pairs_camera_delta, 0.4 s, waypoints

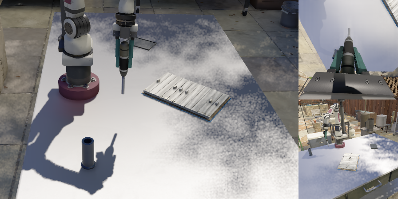R -88 -123 1366, -6 93 37, 100 5 5, 31. Camera 925, 7 -83 -56

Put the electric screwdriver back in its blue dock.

position x=-59 y=+60 z=-142 rotation rx=-2.5 ry=-2.0 rz=-2.6 grip=-31
